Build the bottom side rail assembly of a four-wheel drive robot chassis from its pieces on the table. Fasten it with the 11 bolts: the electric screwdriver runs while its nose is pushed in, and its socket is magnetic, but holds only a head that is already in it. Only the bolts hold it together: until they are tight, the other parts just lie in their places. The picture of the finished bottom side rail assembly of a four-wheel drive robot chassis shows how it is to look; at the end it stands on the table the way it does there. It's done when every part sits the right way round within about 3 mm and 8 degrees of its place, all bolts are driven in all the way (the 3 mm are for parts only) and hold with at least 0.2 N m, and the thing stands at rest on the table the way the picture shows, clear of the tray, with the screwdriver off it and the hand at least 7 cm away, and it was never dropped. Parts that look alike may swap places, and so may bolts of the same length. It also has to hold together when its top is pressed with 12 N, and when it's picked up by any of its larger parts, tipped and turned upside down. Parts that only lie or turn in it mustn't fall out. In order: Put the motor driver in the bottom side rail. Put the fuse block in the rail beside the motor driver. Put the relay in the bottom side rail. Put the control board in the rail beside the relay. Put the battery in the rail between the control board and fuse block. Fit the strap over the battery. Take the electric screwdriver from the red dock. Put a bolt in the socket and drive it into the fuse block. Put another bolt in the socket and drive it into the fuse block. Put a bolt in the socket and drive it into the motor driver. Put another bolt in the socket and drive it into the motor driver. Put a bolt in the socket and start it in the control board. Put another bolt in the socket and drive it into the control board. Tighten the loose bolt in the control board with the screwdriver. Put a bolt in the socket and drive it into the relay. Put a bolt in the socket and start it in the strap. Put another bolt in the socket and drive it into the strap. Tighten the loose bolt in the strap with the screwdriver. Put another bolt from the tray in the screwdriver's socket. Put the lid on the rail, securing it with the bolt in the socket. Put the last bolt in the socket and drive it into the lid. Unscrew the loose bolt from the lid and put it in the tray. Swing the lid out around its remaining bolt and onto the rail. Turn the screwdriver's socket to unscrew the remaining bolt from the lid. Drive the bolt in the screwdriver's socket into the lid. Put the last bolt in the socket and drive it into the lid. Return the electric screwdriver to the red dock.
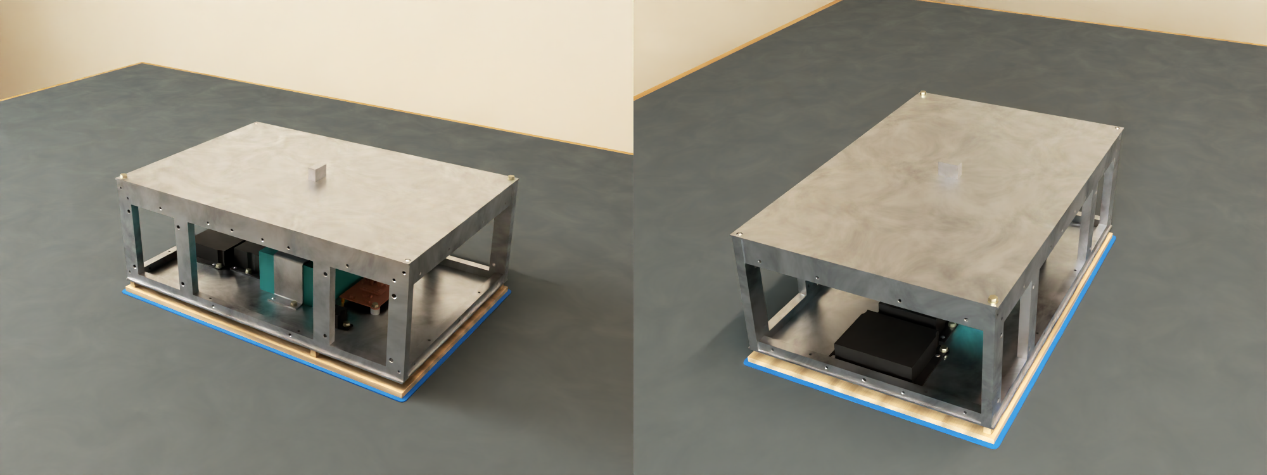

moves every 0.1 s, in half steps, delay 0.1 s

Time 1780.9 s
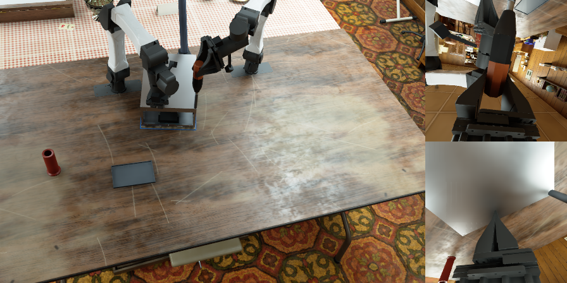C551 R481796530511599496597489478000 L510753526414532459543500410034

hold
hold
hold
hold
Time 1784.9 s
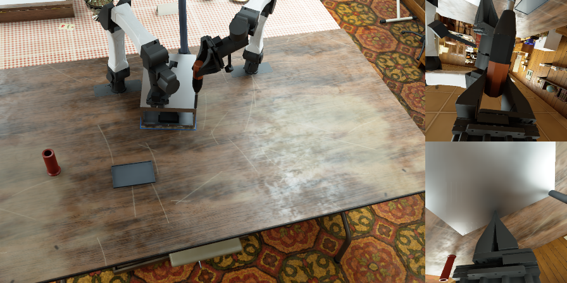C551 R482796530510599495597489479000 L509753526414532459543500410034

R504496504504500497500
R508494506504500496500
R506490505
R504488502
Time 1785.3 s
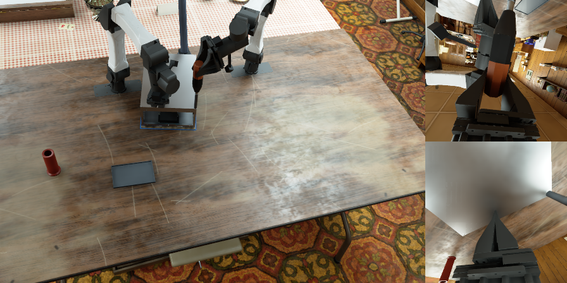C551 R482795531511599497597488478000 L509753526414532459543500410034

R502488501
R502488501
R502488501
R502490501
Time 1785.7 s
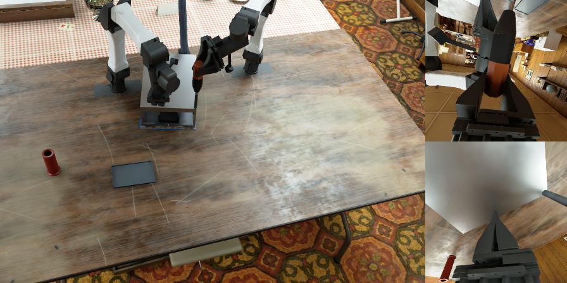C551 R482793531512599497597488478000 L510753526414532459543500410034

R500492500
hold
hold
hold
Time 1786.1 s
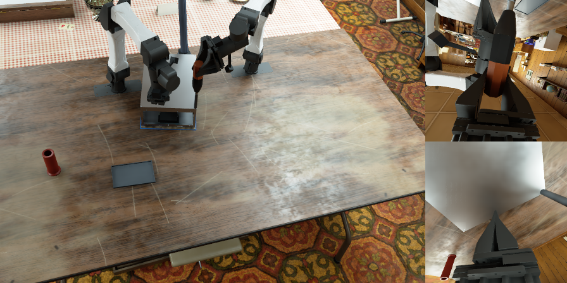C551 R482792531512599497597488478000 L510753526414532459543500410034

hold
hold
hold
hold
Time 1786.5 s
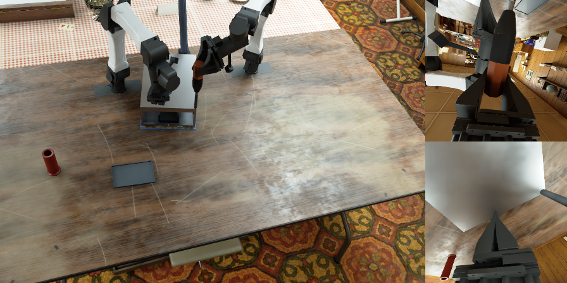C551 R482792531512599497597488478000 L509753526414532459543500410034

hold
hold
hold
hold
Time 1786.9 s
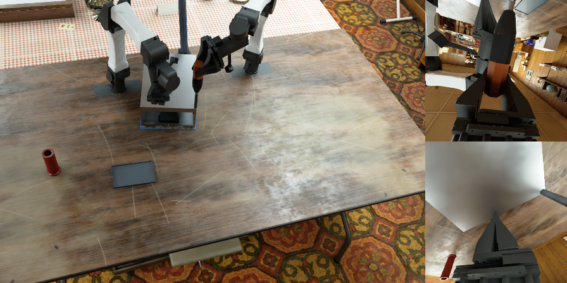C551 R482792531512599497597488478000 L509753526414532459543500410034

hold
hold
hold
hold
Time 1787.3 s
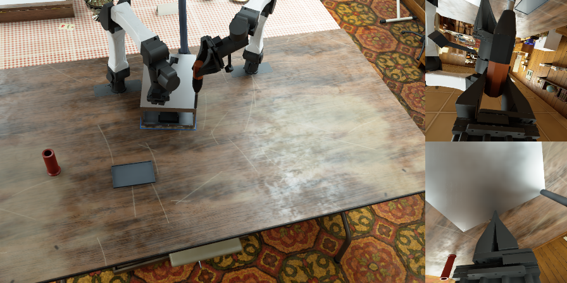C551 R482792531512599497597488478000 L509753526414532459543500410034

hold
hold
hold
hold
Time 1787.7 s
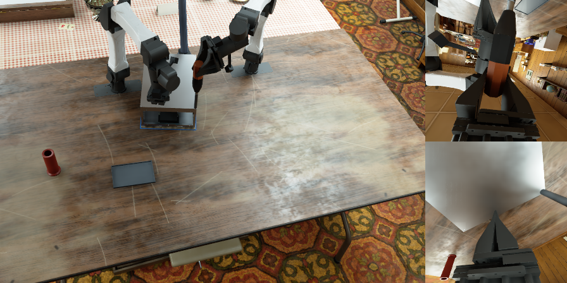C551 R482792531512599497597488478000 L509753526414532459543500410034

hold
hold
hold
hold
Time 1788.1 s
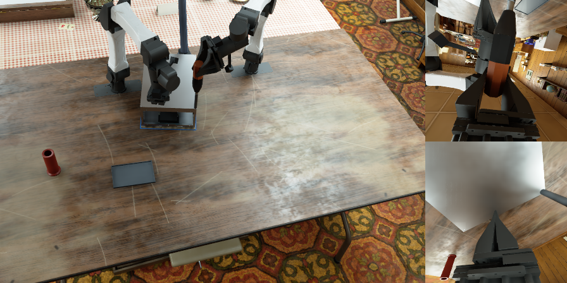C551 R482792531512599497597488478000 L509753526414532459543500410034

hold
hold
hold
hold
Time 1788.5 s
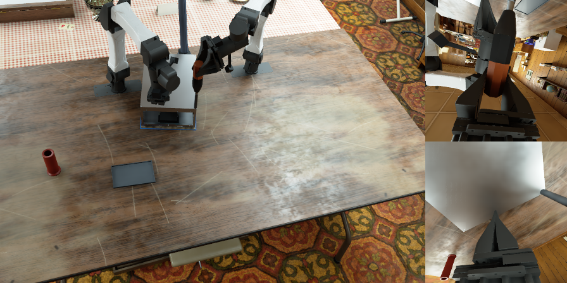C551 R482792531512599497597488478000 L509753526414532459543500410034

hold
hold
hold
hold
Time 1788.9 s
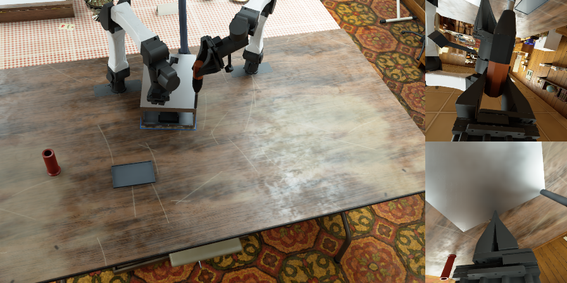C551 R482792531512599497597488478000 L509753526414532459543500410034

hold
hold
hold
hold
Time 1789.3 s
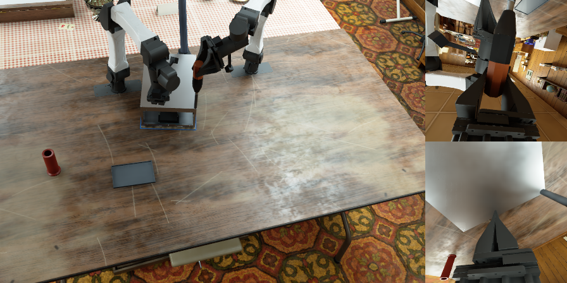C551 R482792531512599497597488478000 L509753526414532459543500410034

hold
hold
hold
hold
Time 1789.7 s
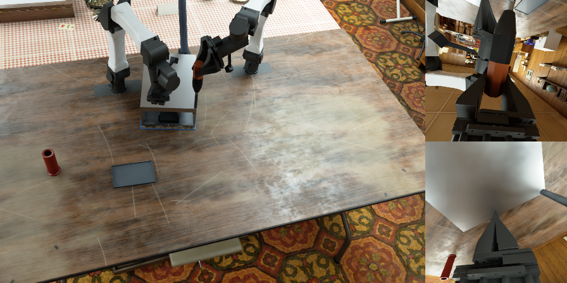C551 R482792531512599497597488478000 L509753526414532459543500410034

hold
hold
hold
hold
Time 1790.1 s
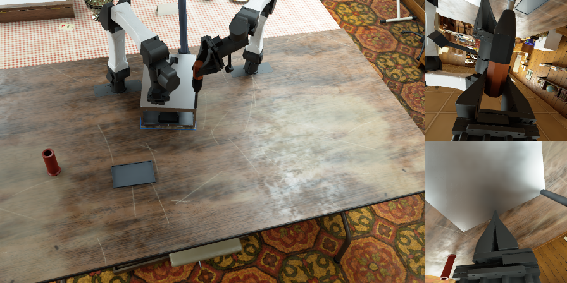C551 R482792531512599497597488478000 L509753526414532459543500410034

hold
hold
hold
hold
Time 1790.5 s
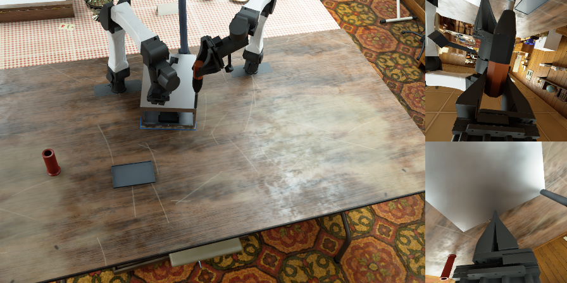C551 R482792531512599497597488478000 L509753526414532459543500410034

hold
R504500502499500497500
R506498501497498496500
R508496497493494492500
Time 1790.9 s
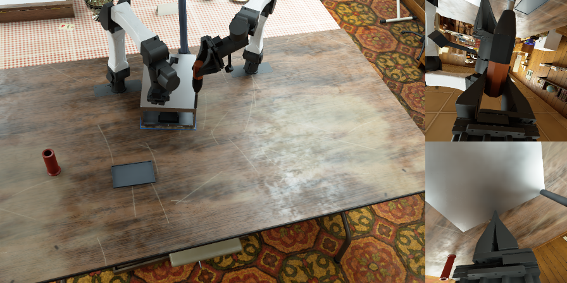C551 R483792531512599496597487478000 L509753526414532459543500410034

R511492496489490486500
R514490494483486480500
R519488494478484478500
R521486490475482474500
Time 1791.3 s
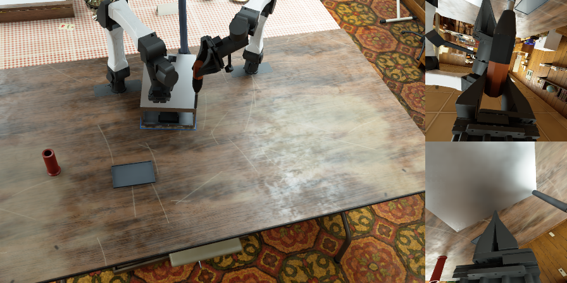C551 R485790530522597489596477486000 L510753526414532459543500410034

R522484491473478473500
R521482493472476475500
R520482492471478477500
R518484491471478477500
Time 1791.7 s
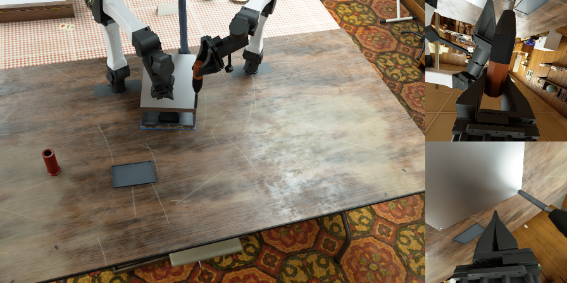C551 R488787528539589477592461505000 L510753526414532459543500410034

R519486489471476478500
R520486492471476478514
R518484491470478480508
R516482495470478480504
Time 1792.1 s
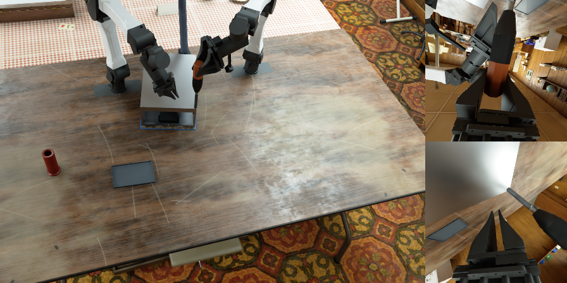C551 R491785527555577468583451527013 L510753526414532459543500410034

R516482495469478482500
R517484497467478481517
R516482495466478483500
R515482496466480483511
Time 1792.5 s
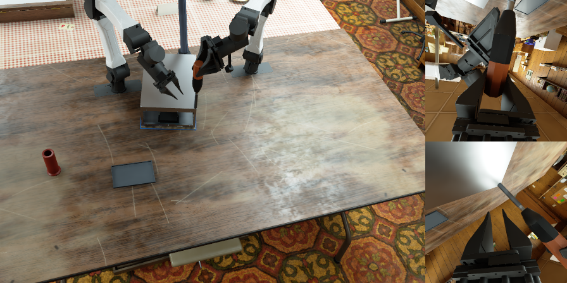C551 R494782526569562462572450548025 L510753526414532459543500410034

R512480499465480485500
R511480501465482485510
R510480503463482484500
R509480505463484484504
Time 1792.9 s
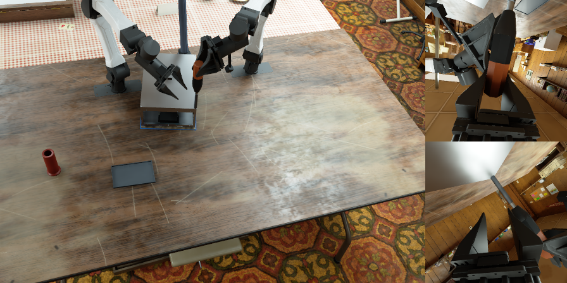C551 R496778526579545458560457567046 L510753526414532459543500410034

R506478505462484486500
R505474507462484486500
R504474509462486486500
R504472511461486485500
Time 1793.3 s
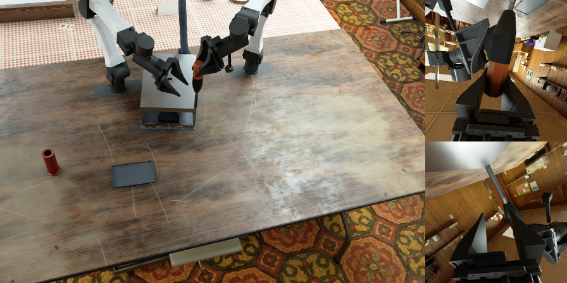C551 R497774527587527458549470582050 L510753526414532459543500410034

R501472512460488486500
R500474513462488487500
R497476514465490489500
R498478513471492490500
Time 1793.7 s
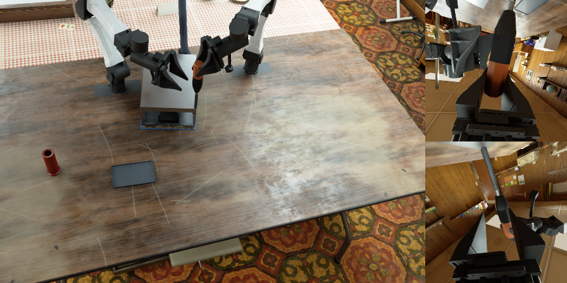C551 R497769529591509461540488591050 L510753526414532459543500410034

R499482511479494492500
R499490506487496495500
hold
hold
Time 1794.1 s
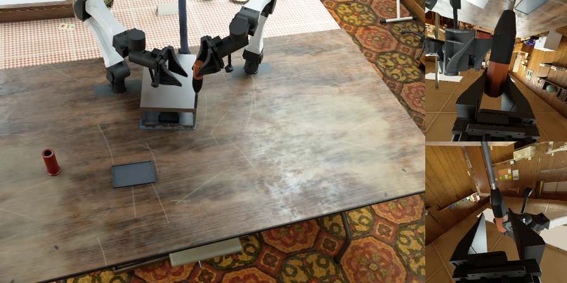C551 R497767531593500463537498593050 L510753526414532459543500410034

hold
hold
hold
hold
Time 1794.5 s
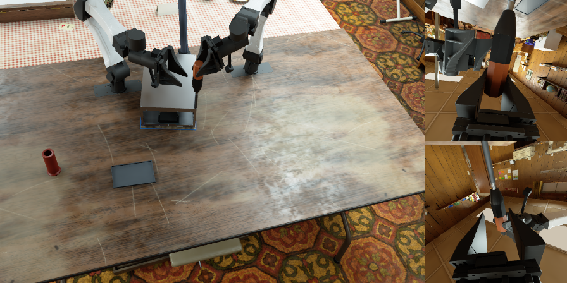C551 R497767531593500463537498593050 L510753526414532459543500410034

hold
hold
hold
hold
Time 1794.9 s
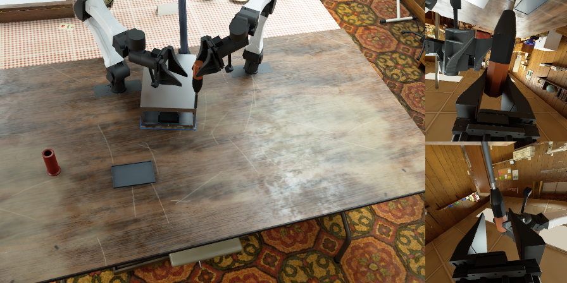C551 R497767531593500463537498593050 L510753526414532459543500410034

hold
hold
hold
hold
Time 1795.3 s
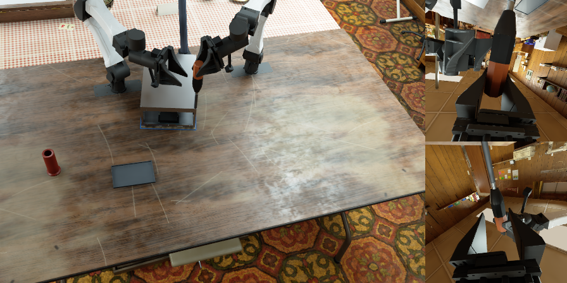C551 R497767531593500463537498593050 L510753526414532459543500410034

hold
hold
hold
hold
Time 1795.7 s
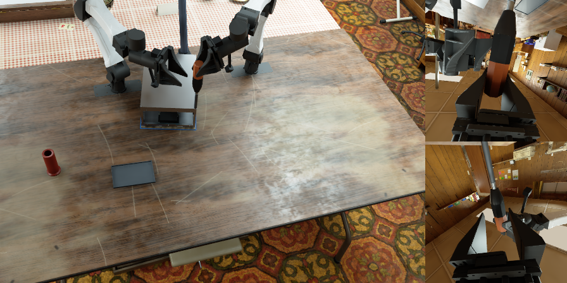C551 R497767531593500463537498593050 L510753526414532459543500410034

hold
hold
hold
hold
